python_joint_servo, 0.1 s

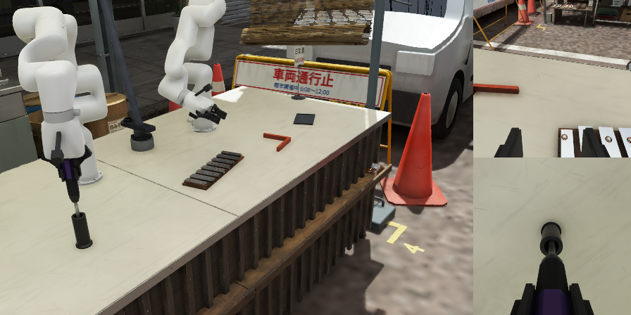R joints -15 -4 -19 119 -2 64 9, 434 -587 239, 0 -1 -100, -67 -74 1, 28. L joints 77 -21 -2 168 -78 72 145, 320 152 163, 89 24 -39, 26 -97 0, 50. Camera 1492 -1143 757, -58 70 -41, 78 63 -3
right.servo_j([-0.254, -0.068, -0.335, 2.083, -0.039, 1.114, 0.161])
right.gripper.move(0.028)
left.servo_j([1.341, -0.366, -0.041, 2.929, -1.354, 1.248, 2.528])
left.gripper.move(0.050)

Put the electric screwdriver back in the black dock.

right.servo_j([-0.255, -0.052, -0.337, 2.130, -0.034, 1.052, 0.157])
right.gripper.move(0.000)
